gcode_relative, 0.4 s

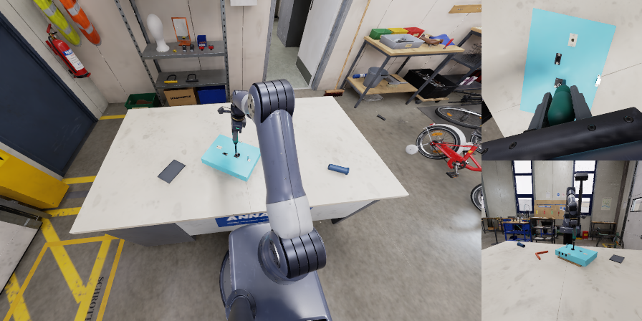R 632 117 219, 0 15 -99, 100 -5 -1, 31. Base. Head -6 54. Camera 14 146 843, 58 -6 -81, -10 -99 0

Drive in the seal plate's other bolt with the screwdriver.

G91 G1 X0.0 Y0.0 Z0.0 A0.0 B0.0 C0.0 S0.0
